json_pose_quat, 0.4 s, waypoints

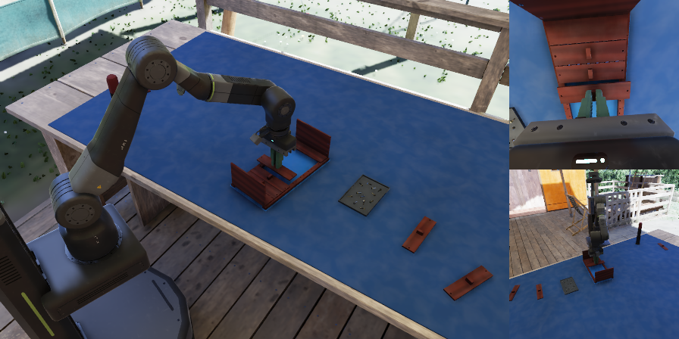R 629 -162 54, 0 0 -100, -15 99 0, 7. Base. Camera -21 -920 958, 44 59 -68, 79 -61 -2
{"arm": {"position": [0.629, -0.162, 0.054], "rotation": [0.001, 0.076, -0.997, -0.002], "gripper": 0.007}, "base": [0.000, 0.000, 0.000]}

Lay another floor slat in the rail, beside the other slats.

{"arm": {"position": [0.631, -0.168, 0.042], "rotation": [-0.002, 0.067, -0.998, 0.001], "gripper": 0.000}}
